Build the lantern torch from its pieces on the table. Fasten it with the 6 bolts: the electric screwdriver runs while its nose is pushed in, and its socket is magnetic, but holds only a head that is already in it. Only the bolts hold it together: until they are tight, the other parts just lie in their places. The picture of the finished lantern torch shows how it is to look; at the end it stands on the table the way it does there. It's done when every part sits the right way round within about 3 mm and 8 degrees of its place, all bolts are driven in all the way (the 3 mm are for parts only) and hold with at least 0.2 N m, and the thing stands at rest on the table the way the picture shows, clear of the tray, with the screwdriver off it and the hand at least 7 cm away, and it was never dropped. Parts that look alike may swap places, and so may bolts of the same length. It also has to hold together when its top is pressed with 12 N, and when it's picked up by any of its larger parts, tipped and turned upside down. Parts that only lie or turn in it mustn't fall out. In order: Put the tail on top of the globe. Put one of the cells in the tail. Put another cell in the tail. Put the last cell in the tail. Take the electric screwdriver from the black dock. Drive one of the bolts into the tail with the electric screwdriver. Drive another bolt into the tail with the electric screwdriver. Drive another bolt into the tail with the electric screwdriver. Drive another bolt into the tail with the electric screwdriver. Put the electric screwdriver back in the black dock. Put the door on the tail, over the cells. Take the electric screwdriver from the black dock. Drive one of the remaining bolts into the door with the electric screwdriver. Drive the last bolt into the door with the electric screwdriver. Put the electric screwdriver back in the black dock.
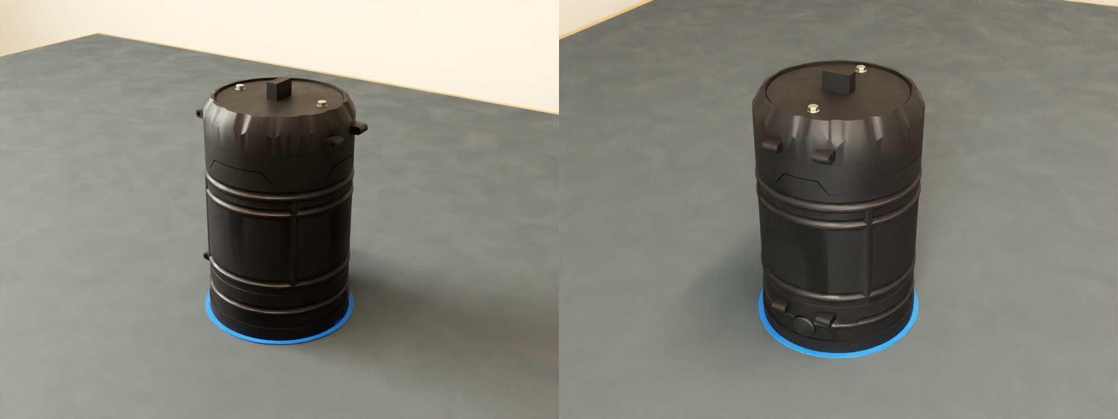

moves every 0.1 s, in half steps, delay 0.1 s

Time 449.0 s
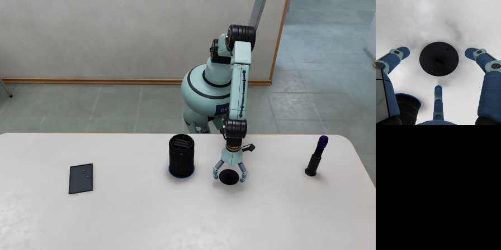C542 R545769477500600500485500401105t500436647i551530647m449529647e551649542

R502522500t500508500i490494500m510494499
R500518500t500509500i490494496m510494495
R500520502t500509500i489495494m511495494
R500520502t500510500i489494494m511494490
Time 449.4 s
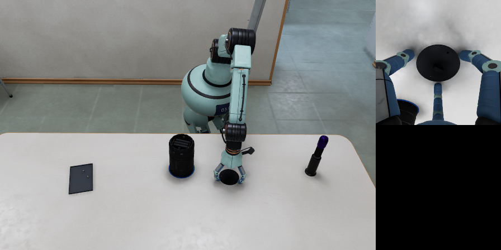C542 R546773477500600499486499401087t500444646i544525646m459523645e551651540

Rt500512499i487493489m507496496
R500518498t500506500i497499500m503499500
R500516498496500502500t500505501i494497501m506497501
Rt500507501i498499503m505497500
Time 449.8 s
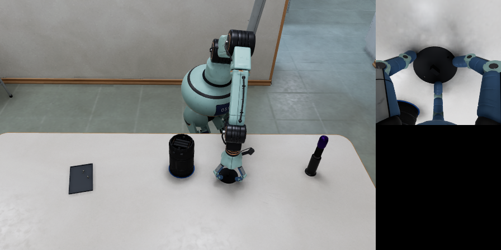C542 R546774478501600503486503401067t500448645i530517637m467519639e551652539

Rt500507501
Rt500509500i496498498m504498498
Ri497498499
R500512498i498499499
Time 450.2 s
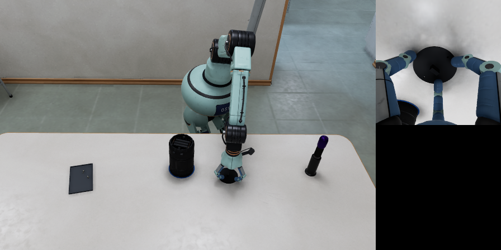C542 R546774477500600503486503401063t500447646i529517640m472516639e551653539

R500508498
R498500496492500502500
R498494496i500500499
R498492496
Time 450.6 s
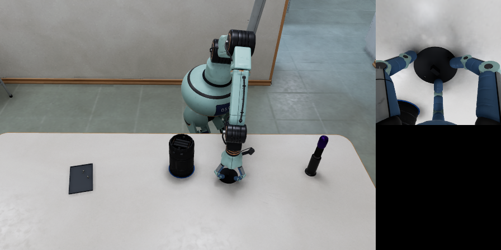C542 R546773477500600502486502401059t500449646i527516639m473515638e551652540

Rt500504500i499499498m502499498
R500502500i499499497m502499497
R500508500t500502500i498499497m502499497
R500512500t500502500i498499497m501499497
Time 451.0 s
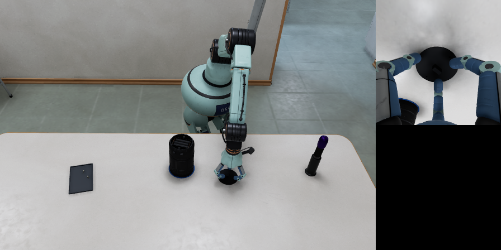C542 R545773477500600500486500401052t500457646i526515637m475515636e551651541

R500516500
R500522498
R500526498t500510493i493496496m508496496
R498528496i493496496
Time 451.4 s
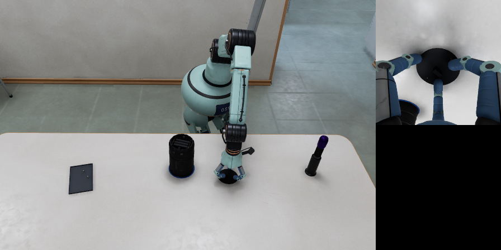C542 R546773477500600501486501401049t500458644i524514634m476514633e551652540

R498528494
R498522492t500510496m502499499
Rt500511497i497498500m503498500
Rt500512497
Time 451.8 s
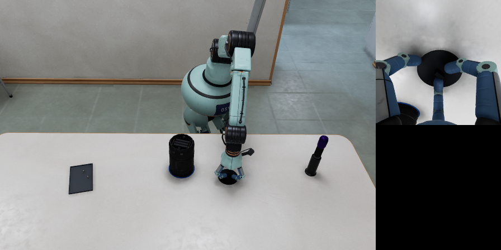C542 R546775478500600502486502401039t500458638i518510630m483510630e551653539

Rt500509498i497498500m503498500
Rt500506498i501501500m499501500
Rt500505498i497499500m503499500
hold
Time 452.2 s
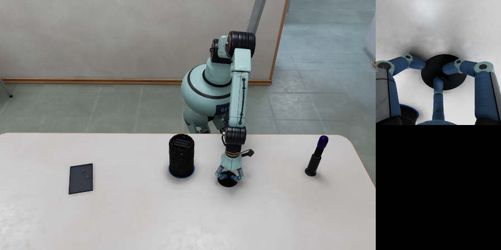C542 R545776477500600501486501401029t500467633i515508630m485508630e551653539

hold
Ri499500500m502499500
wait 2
Ri501500501
hold
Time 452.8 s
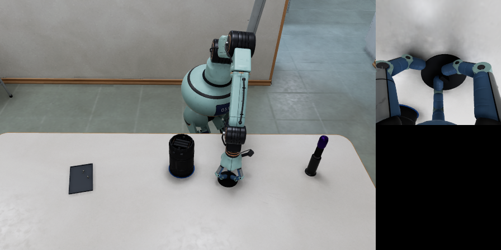C542 R545776477500600500486500401026t500467633i513507630m486508630e551653539

hold
hold
hold
hold
hold
hold
hold
hold
hold
hold
Ri500499500
hold
hold
hold
hold
hold
Ri500501500m502499499
hold
hold
Rt500504500
hold
hold
Ri501500501
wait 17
Ri500499500
hold
hold
hold
hold
hold
Ri501500500
Rm502498499
hold
Ri500501501
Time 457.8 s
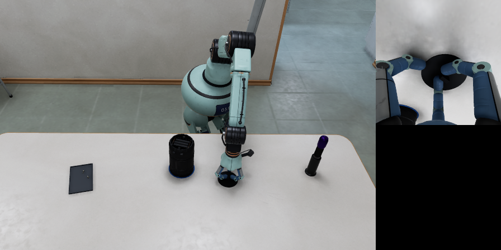C542 R545777477500600500486500401026t500467632i513506630m486508630e551653539

Rm501500500
hold
hold
hold
hold
Ri500499500
hold
hold
Rm501501500
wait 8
